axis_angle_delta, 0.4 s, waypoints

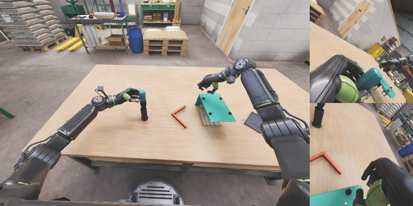R 612 -286 933, 0 0 -100, 60 80 0, 11, tips 17 29 106, 17 66 108, 7 43 74, -10 41 66, -21 39 59. L 527 89 955, -24 -96 -10, -97 25 -5, 27, tips 15 -25 124, 21 -67 126, 4 -67 125, -12 -66 121, -28 -63 109. Base. Head 2 47. Camera 104 2 1369, 68 2 -73, 3 -100 0

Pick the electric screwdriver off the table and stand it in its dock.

right position: 0.0 0.0 0.0; rotation: 0.32 0.37 -0.87 0.3; thumb: 0.0 0.0 0.0; index: 0.0 0.0 0.0; middle: 0.0 0.0 0.0; ring: 0.0 0.0 0.0; little: 0.0 0.0 0.0
left position: 0.1 0.2 -0.1; rotation: -0.90 -0.37 -0.24 0.1; gripper: 1.3; thumb: 0.4 -3.8 -1.6; index: -0.1 2.3 -0.8; middle: 0.1 1.2 -0.5; ring: 0.0 0.6 -0.1; little: 0.0 -0.1 0.0
base: 0.0 0.1 0.0
head: 0.0 0.1
